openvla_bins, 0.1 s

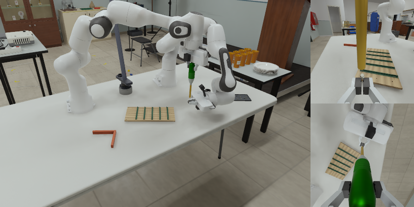R 205 -203 1265, 0 87 49, 55 41 -73, 36. L 213 -8 1379, -97 11 -20, -23 -48 84, 2. Camera 786, 0 -87 -49

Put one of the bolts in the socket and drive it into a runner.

128 131 130 128 128 128 1 128 128 128 128 128 128 15
